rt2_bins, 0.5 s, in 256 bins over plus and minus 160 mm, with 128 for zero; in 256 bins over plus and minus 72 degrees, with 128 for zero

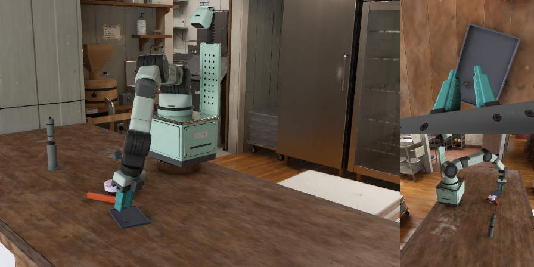R 487 303 53, 6 -30 -95, -98 -18 0, 24. Camera 1214 1442 597, -66 -71 -23, -74 68 1

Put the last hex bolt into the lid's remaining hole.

0 130 134 112 140 130 124 189
